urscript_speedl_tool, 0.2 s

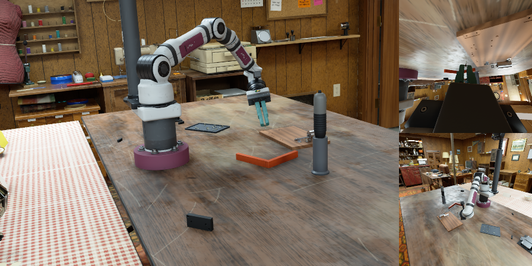R 199 393 1625, 6 63 -77, 99 -14 -4, 6. Camera 450, -2 25 97, 100 7 0

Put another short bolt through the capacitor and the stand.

speedl(in_tool([-0.045, 0.130, 0.113, -0.24, -0.49, -0.48]), a=5)
rq_move(244)
